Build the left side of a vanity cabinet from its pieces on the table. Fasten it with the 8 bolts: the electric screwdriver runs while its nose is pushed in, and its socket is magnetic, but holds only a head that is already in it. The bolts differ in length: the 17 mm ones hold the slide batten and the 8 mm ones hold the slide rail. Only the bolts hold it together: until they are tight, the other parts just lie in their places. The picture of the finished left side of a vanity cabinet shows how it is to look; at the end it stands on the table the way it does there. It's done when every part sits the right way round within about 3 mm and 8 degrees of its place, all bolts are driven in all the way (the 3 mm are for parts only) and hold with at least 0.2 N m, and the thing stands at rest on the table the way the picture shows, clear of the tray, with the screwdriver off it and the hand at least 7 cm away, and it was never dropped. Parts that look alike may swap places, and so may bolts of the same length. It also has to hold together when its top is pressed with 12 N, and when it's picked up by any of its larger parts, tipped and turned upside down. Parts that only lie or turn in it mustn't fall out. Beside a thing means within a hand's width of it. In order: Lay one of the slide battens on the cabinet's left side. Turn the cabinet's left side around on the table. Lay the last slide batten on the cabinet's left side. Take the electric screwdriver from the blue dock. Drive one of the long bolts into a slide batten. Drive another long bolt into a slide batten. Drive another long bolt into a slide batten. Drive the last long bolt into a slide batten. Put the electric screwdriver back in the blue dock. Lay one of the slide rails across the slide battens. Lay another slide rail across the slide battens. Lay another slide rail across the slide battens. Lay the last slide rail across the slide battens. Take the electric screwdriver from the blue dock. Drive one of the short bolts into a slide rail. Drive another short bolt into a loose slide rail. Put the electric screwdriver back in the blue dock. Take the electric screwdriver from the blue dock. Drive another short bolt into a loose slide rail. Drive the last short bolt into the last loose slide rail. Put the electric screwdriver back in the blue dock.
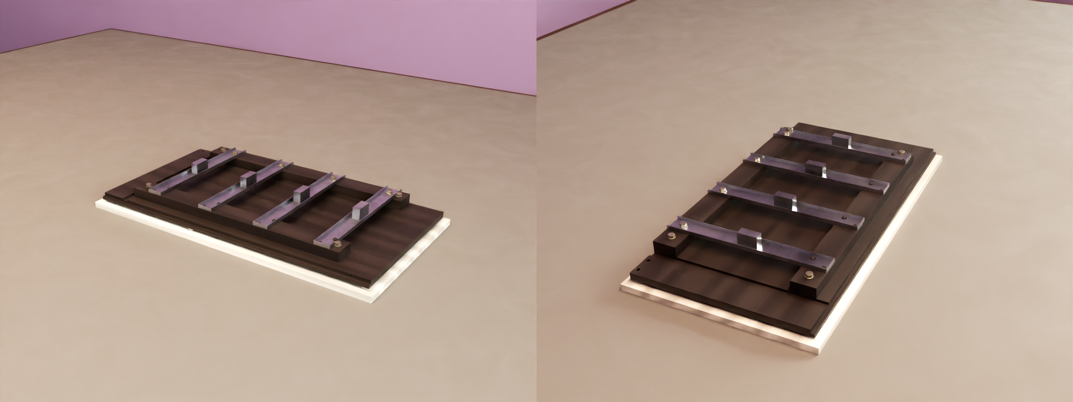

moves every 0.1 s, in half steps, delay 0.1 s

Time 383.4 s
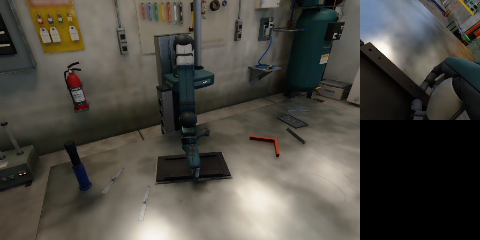C528 R508646403496600499506499400009t517531607i518563607m506545562e504527490

R500502500
hold
hold
hold
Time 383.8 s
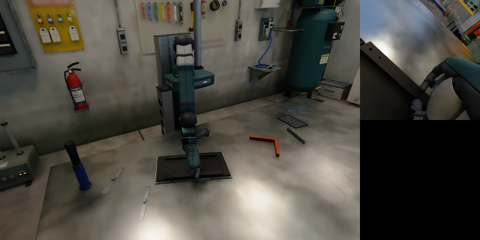C528 R508647403496600499506499400009t517531607i518563607m506545562e504528490

hold
hold
hold
Ri501495498
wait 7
Rt500504498i500496498
Rt500501499i500499499
Rt500499500i500501500
Rt500496501i500503500
Rt500495501i500505500
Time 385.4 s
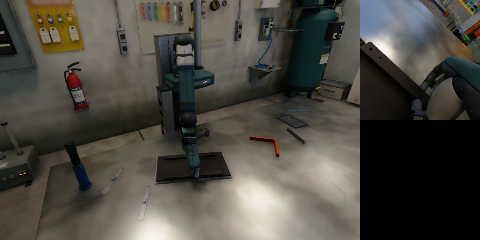C528 R508647403496600499506499400011t517530607i518565608m506545562e504527490

Rt499492500i499507500m500499505
Rt499495499i499505500m500498507
Rm500499508
Rm500500506
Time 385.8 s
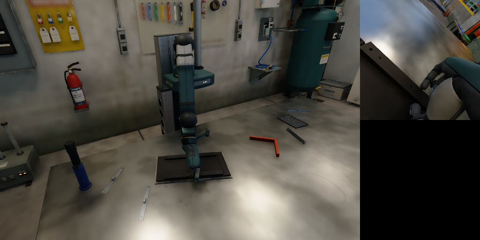C528 R508647403496600499506499400020t516523606i517571608m506543569e504527490

Rm500500505
hold
Rm500500502
hold
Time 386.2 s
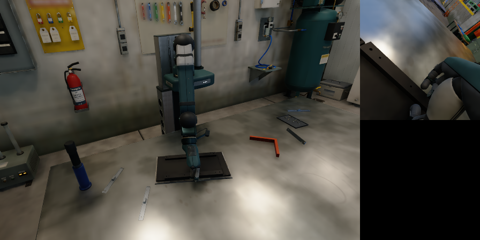C528 R508647403496600499506499400020t516523606i517571608m506543574e504527490

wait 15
R500484500
R501460499
R501432499
R501412501
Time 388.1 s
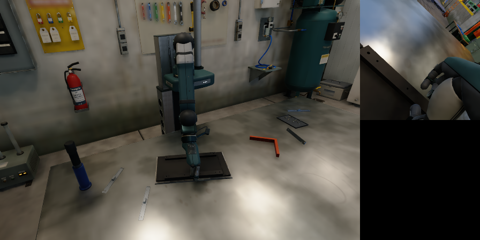C528 R508641402496600498506499400020t516523606i517571608m506543574e504522492

R499400501
R497400503
R497396503
R497394500
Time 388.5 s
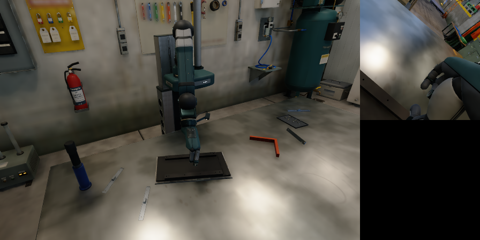C528 R508621403496600498506498400020t516523606i517571608m506543574e503509500

R490404515
R476426539501506499500
R464454564503510497500
R457478583503512497500
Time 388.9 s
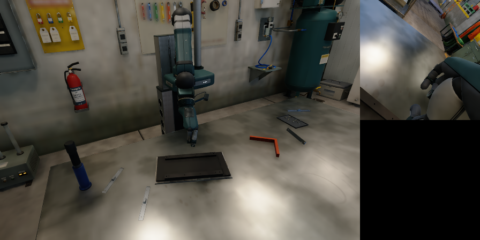C528 R504602410497600499503499400020t516523606i517571608m506543574e502496510

R459496591503512497500
R463500592502512496500
R472502578502510496500
R478502559501508499500
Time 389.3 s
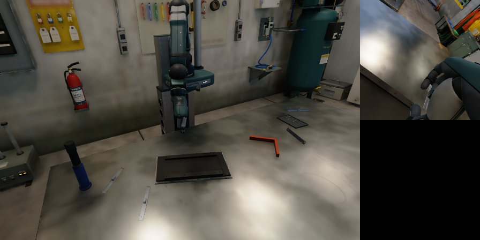C528 R497601427499600499495499400020t516523606i517571608m506543574e499487521

R485502533501506499500
R492502515
hold
hold
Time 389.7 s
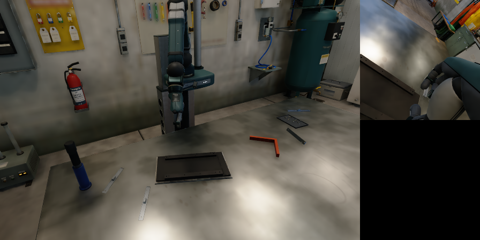C528 R495601433500600499492499400020t516523606i517571608m506543574e499486524

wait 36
Rt502501501
Rt516509504i501502500m499502506
Rt538526501i503505499m499508518
Rt547544489i503508498m498526531
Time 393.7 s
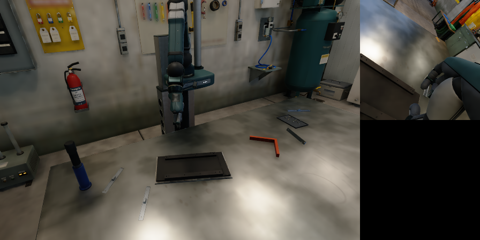C528 R495602433500600500492500400017t525527609i517572608m506544577e498486524

Rt536556475i504507497m499535529
Rt515549472i503505498m499527518
Rt499533479i503502499m501516507
Rm500509502
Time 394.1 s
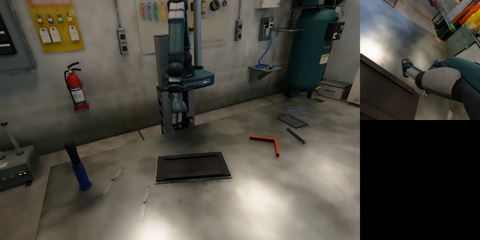C528 R495602433500600500492500400000t571585586i522580605m504577610e498486524

Rt495507496
Rm500504500
hold
hold
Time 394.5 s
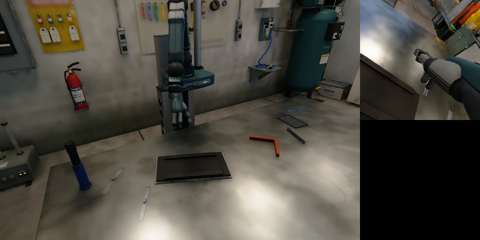C528 R495602433500600500492500400000t565595579i523580605m505584611e498486524

hold
R499500499
R488504490500494506500
R471508478498488513500
R449512463498482521500
R430516451496476528500
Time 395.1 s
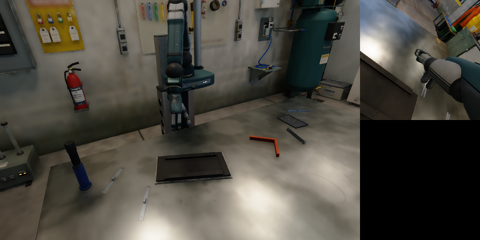C528 R489603429492600499499499400000t565596579i523580605m505584611e497488520

R419518442496472534500
R416518439496472534500
R416516442497472535500
R414514443497472535500
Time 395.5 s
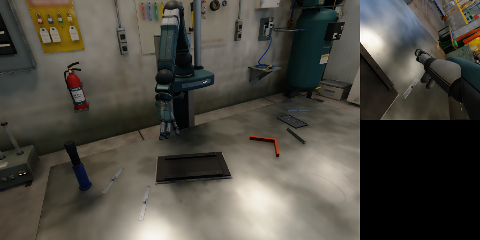C528 R473606418472596494517499402000t565596579i523580605m505584611e491496511

R411512446497472535500
R407514447499474537500
R406514449499474537500
R404512450500474538500
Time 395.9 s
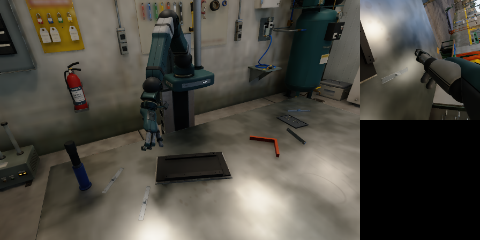C528 R451609405448584485538507408000t565596579i523580605m505584611e484506504

R403510454502476537500
R404510461503476538500
R404510461503476538500
R404506458504476540500
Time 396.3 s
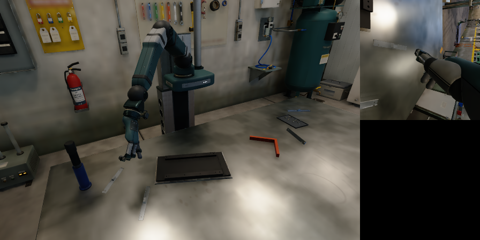C528 R433610397432570477549520415000t565596579i523580605m505584611e476517499

R404504461506478538500
R405504468506478538500
R423504476505482531500
R444504484505488523500
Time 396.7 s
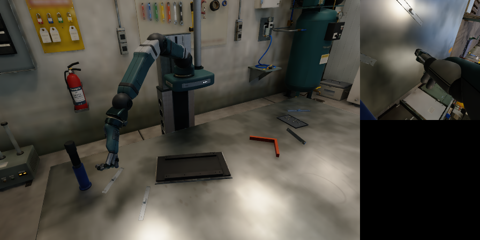C528 R411611388419549468554539425000t565596579i523580605m505584611e469530496

R468502492501494513500
R487500498500498506500
hold
hold
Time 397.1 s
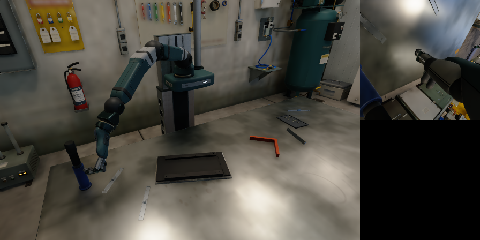C528 R407611387418545466554543427000t565596579i523580605m505584611e467533496

hold
hold
R500500500
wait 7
R493500498
R472500496500504500500
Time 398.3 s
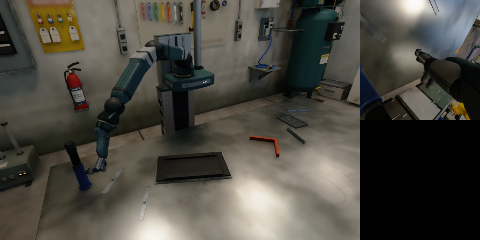C528 R406611387418545466554543427000t565596579i523580605m505584611e467533495

R449502498500506500500
R432502506500508500500
R429500517500510500500
R441496528499508501500
